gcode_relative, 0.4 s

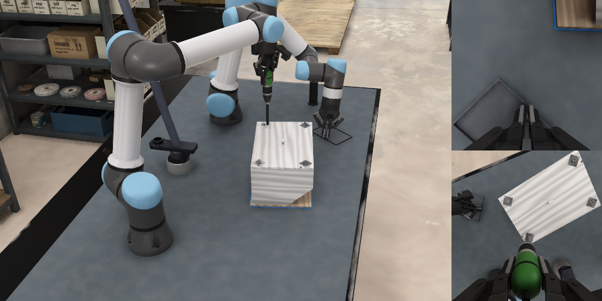R 324 120 355, 0 0 -100, -34 -94 0, 35. L 517 336 32, -8 -22 -97, -99 -13 11, 5. Camera 736 -1582 1143, -28 80 -53, 95 29 -6

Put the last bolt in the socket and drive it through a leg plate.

T1 G91 G1 X0.1 Y0.1 Z-1.8 A0.0 B0.0 C0.0 S25.0
T2 G91 G1 X-2.1 Y6.8 Z-0.8 A1.9 B-0.9 C0.0 S7.2
